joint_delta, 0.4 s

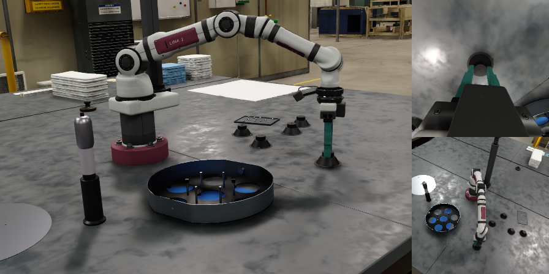R joints -33 66 51 -21 74 -17, 459 302 39, 0 -1 -100, 50 -86 1, 30. Camera 1169 -741 435, -73 63 -27, 66 75 -5

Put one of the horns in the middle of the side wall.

R544379656516452414470
